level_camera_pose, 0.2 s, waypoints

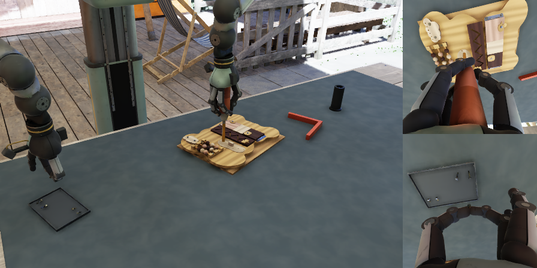R -396 575 778, -3 100 7, -70 -7 71, 0, tips 0 -8 128, 23 78 145, 0 6 130, -23 78 145. L 78 503 1042, 8 100 3, 85 -8 52, 27, tips 0 15 144, 23 0 146, 0 -30 146, -23 -1 146. Base. Camera 644, 0 50 87, 100 0 0
R401644445497600507430493571000t500500500i500500500m500500500r500500500 L520626510508600503585492552027t500500500i500500500m500500500r500500500 B500500500

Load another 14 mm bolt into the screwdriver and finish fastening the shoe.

R402643444502599510453492588000t500504498m500496499 L520622510508600503585492552012t500483492i500499500m500527491
